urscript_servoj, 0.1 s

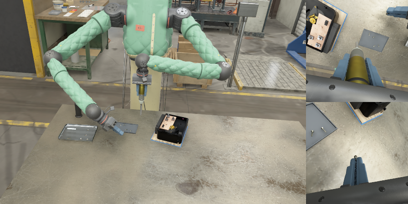R joints 59 42 -85 88 -68 45 -124, 788 -91 69, -2 74 -67, 55 57 61, 2. L joints 66 31 -75 116 72 -101 80, 644 14 265, 0 0 -100, -1 -100 0, 34. Torso joints 798. Base. Camera 2036 102 1041, -86 -1 -51, -5 100 5
servoj([1.0301, 0.7325, -1.4803, 1.5357, -1.1832, 0.7802, -2.1584]) # right
rq_move(251) # right
servoj([1.1476, 0.5489, -1.3042, 2.0249, 1.2482, -1.7560, 1.3921]) # left
rq_move(177) # left
set_torso([0.798])
set_base([0.000, 0.000, 0.0000])

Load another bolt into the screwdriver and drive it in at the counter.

servoj([0.9544, 0.7523, -1.4266, 1.5603, -0.9886, 0.7291, -2.0706]) # right
rq_move(255) # right
servoj([1.1493, 0.5490, -1.3026, 2.0254, 1.2504, -1.7579, 1.3921]) # left
rq_move(252) # left
set_torso([0.797])
set_base([0.000, 0.000, 0.0003])
